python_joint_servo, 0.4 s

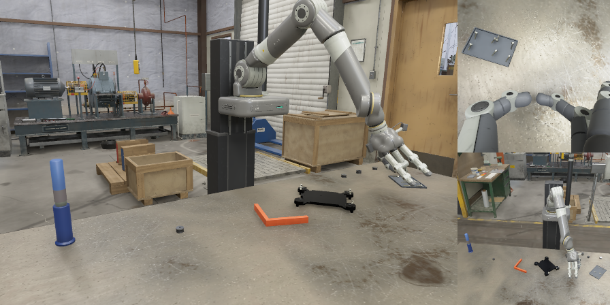R joints -5 51 11 101 49 19 -22, 655 253 90, 23 43 -87, 92 -40 5, 7, tips 0 -16 158, 30 124 158, 0 14 160, -30 121 161. Torso joints 813. Base. Camera 1342 -880 426, -84 50 -22, 51 86 0
arm.servo_j([-0.090, 0.888, 0.201, 1.759, 0.862, 0.330, -0.380])
arm.gripper.move(0.007)
arm.move_thumb(0.000, -0.016, 0.158)
arm.move_index(0.030, 0.124, 0.158)
arm.move_middle(0.000, 0.014, 0.160)
arm.move_ring(-0.030, 0.121, 0.161)
torso.move(0.813)
base.move(0.000, 0.000, 0.000)

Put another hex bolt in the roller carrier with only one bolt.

arm.servo_j([-0.495, 0.913, -0.117, 1.622, 0.598, 0.455, 0.165])
arm.gripper.move(0.008)
arm.move_index(0.030, 0.125, 0.157)
arm.move_ring(-0.030, 0.126, 0.156)
